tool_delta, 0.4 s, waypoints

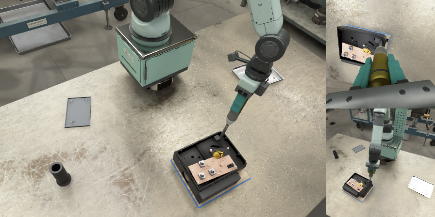R 289 598 480, -10 99 -13, 64 16 75, 33. Camera 829, 6 80 60, 100 -8 0

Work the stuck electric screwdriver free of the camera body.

R506492499494496500467
